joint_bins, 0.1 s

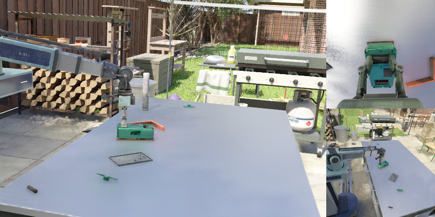R joints -17 80 79 79 0 -81 -1, 628 182 71, 1 0 -100, -32 95 0, 43. Torso joints 675. Base. Camera 1148 -1490 555, -19 95 -23, 98 21 5

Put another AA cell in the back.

128 128 128 128 128 128 128 154 128 128 128 128
